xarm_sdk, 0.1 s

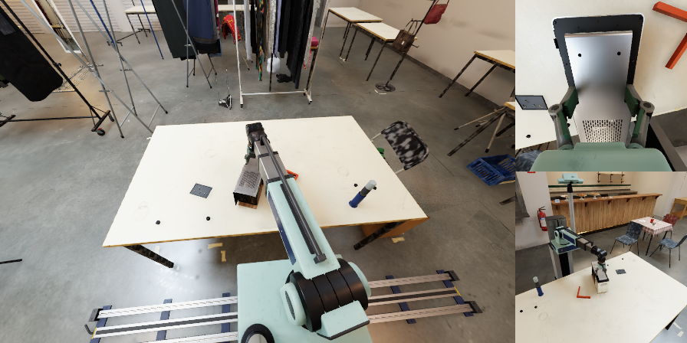R 671 121 932, 1 0 -100, -34 -94 0, 75. Base. Camera 31 163 1658, 62 -5 -78, -9 -100 0
arm.set_servo_cartesian([671.3, 121.4, 931.9, -179.9, -0.8, -19.6])
arm.set_gripper_position(667)
base.move(0.0, 0.0, 0.0)

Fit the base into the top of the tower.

arm.set_servo_cartesian([671.3, 121.4, 927.3, -179.9, -0.7, -19.6])
arm.set_gripper_position(582)
